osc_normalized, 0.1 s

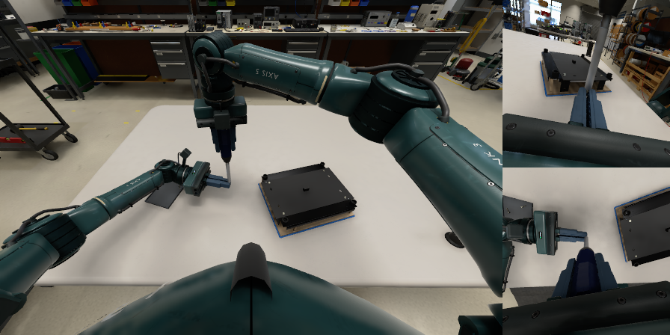R 481 68 998, -1 1 -100, 17 -99 -1, 29. L 481 79 845, -18 -98 -7, -98 18 0, 3. Base. Head 0 45. Camera 111 0 1289, 71 0 -71, 0 -100 0

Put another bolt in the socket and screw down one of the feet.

[-0.002, -0.001, 0.011, -0.001, 0.002, 0.003, 1.00, 0.000, 0.001, -0.006, 0.006, 0.000, -0.003, 0.90, 0.000, 0.000, 0.000, 0.000, 0.000]
